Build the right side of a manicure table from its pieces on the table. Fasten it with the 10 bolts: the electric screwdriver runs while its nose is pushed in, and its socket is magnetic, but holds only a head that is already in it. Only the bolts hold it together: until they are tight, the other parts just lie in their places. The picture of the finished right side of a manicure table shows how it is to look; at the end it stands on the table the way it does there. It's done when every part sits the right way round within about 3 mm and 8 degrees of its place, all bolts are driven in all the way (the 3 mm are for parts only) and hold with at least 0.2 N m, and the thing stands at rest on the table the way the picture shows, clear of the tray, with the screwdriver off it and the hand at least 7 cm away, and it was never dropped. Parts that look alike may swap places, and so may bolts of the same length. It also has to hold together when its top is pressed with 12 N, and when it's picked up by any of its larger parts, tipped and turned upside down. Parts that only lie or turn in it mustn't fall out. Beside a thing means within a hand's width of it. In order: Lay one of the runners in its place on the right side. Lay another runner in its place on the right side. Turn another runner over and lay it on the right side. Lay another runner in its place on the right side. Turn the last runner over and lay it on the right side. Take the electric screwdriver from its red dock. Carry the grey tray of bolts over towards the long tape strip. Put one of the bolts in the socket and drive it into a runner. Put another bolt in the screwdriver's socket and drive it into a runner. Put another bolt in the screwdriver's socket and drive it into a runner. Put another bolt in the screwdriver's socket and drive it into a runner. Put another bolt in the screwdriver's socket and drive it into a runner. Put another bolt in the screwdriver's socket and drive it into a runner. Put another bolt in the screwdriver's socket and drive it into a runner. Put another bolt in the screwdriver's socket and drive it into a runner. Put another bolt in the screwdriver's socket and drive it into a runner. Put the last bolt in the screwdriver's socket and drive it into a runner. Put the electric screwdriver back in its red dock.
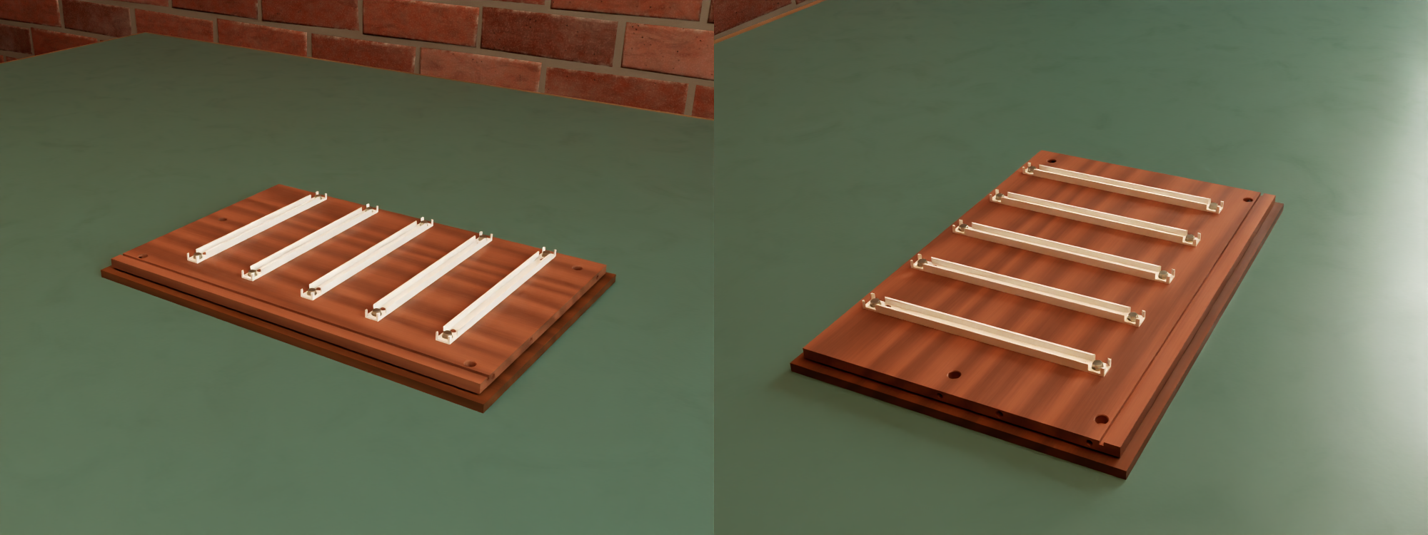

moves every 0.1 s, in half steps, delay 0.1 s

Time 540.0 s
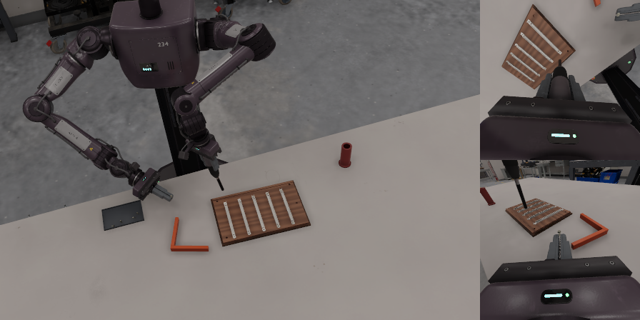C548 R410869541584528454452500412002e298802598 L448832546513599501423510563032e494736586

L411456489498500520500
L405472490499500512500e448494476
L403486488
L407496490
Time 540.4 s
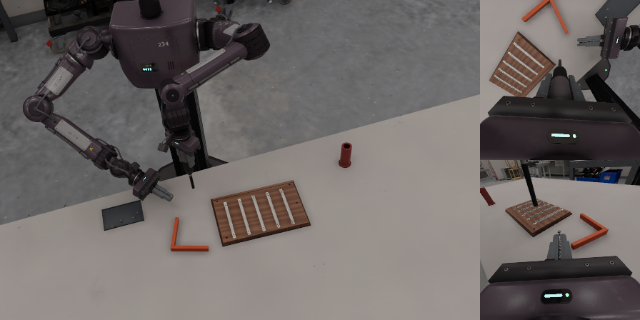C548 R410869541584528454452500412002e298802598 L428824543500600500422500563032e489735584

L417502491
L439506495
L462508499498500502500e463506489
L484510501
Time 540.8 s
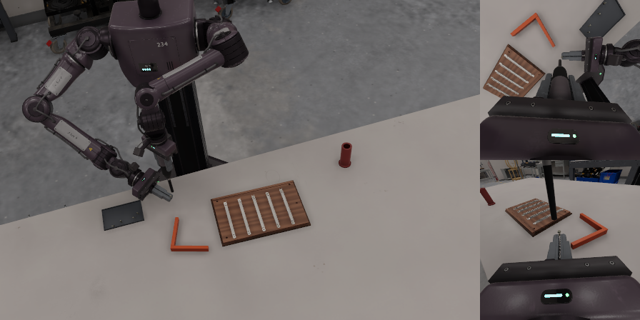C548 R409869541584528454452500412002e298802598 L411826541500600500422500563032e474736579

L498508502
L502506502
L502504502
hold
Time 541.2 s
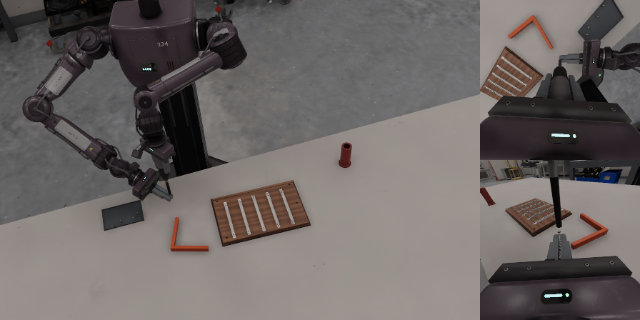C548 R410869541584528454452500412002e298802598 L410828541499600499422500563032e472737578

R500498502
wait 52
L502498504
L502500504
L502504504
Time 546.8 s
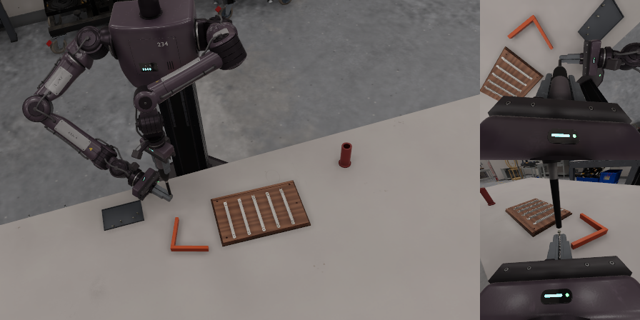C548 R410869541584528454452500412002e298802598 L410828541499600499422500563032e472737578

L502506502
L502506502
L502506504
L500506504
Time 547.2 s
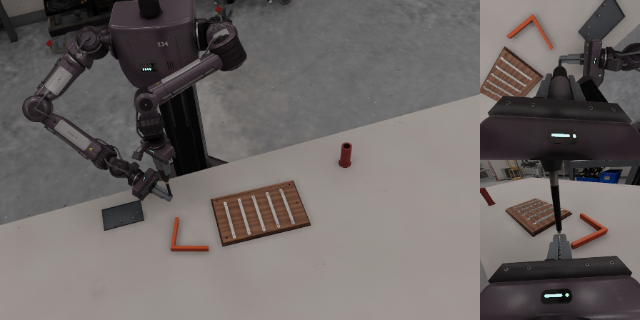C548 R410869541584528454452500412002e298802598 L410830541499600499422500563032e472738577

hold
L500500502
L502500502
hold
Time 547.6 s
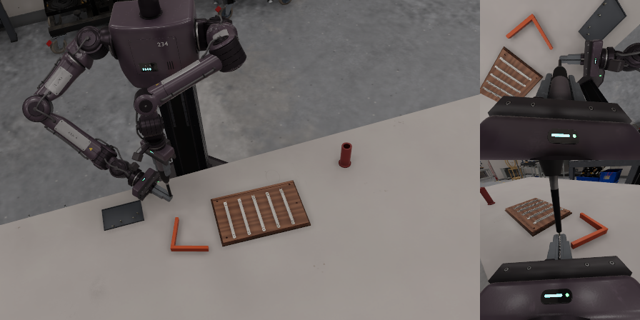C548 R409869541584529454452500412002e298802598 L409831541500600499422500563032e472739577

hold
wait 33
L502498504
L504496504
L502496504
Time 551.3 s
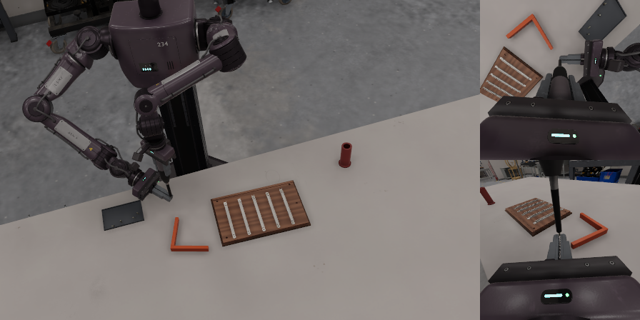C548 R410869541584529454452500412002e298802598 L410831541500600499422500563032e472739577

L500498504
L498498504
L498498504
L500500504
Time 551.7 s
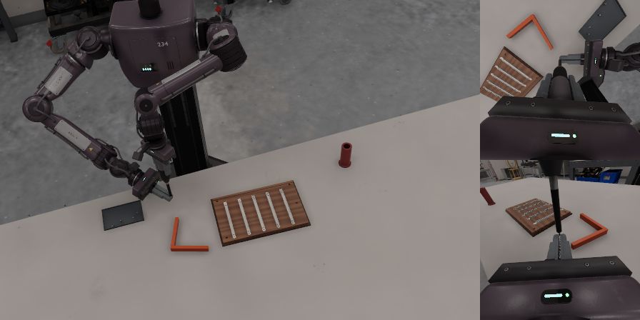C548 R410869541584528454452500412002e298802598 L410831541500600499422501563032e472738577

L502502504500502502500
L502502502502512502500
L502500502502522500500
L500498504500526500500
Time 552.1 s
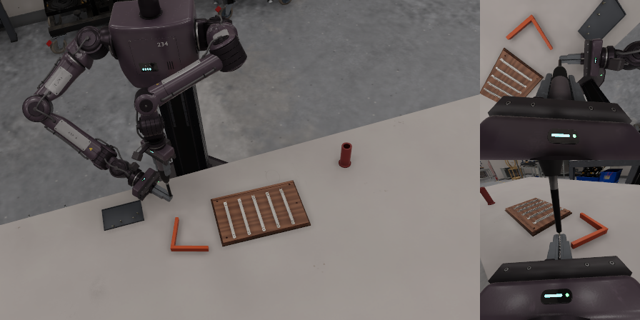C548 R409869541584529454452500412002e298802598 L410831541500600499425500566032e472739577

L500498504500528500500e494492502
L502500504500528502500
L502500504500526502500
L502500504500526500500
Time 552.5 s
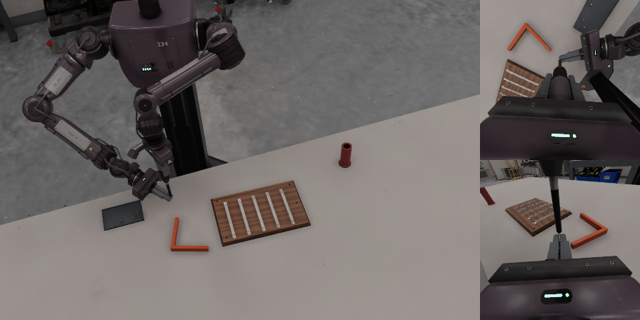C548 R409869541584528454452500412002e298802598 L409831541500600499440501580032e471737578

L502498504500526500500
L502498504500526500500
L500498502502528500500e490492503
L500500502502528500500
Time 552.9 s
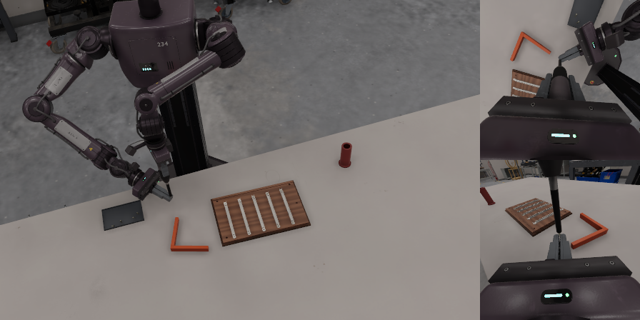C548 R410869541584528454452500412002e298802598 L409831541500600499458501591032e471736578

L500500502500526500500
L502498504500526502500
L502498504500526502500
L502500504500526500500
